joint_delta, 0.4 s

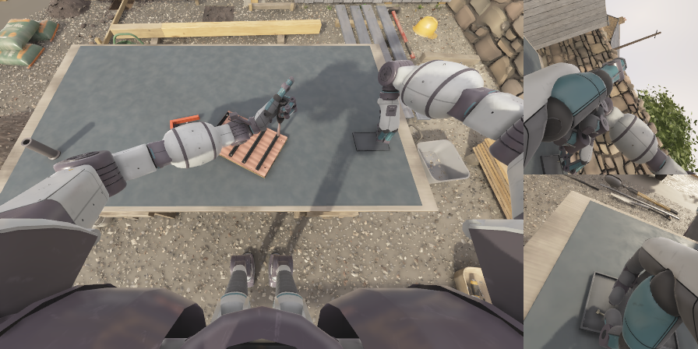R joints 74 49 -83 63 85 -103 -154, 605 -525 19, 0 -18 -98, -99 14 -2, 0, tips 24 44 133, 27 73 135, 8 54 92. L joints 55 33 -79 91 23 37 124, 567 -134 225, -38 -86 33, -92 38 -7, 0, tips 84 -118 98, 31 -44 81, 7 -42 72. Torso joints 533. Base. Head 0 68. Camera 130 0 725, 38 0 -93, 0 -100 0

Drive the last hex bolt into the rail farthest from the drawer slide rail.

R500500500499500500500500t500501500i500500500m500500500 L501498497494497502499500t499500500i500498495m500496498 B500500500
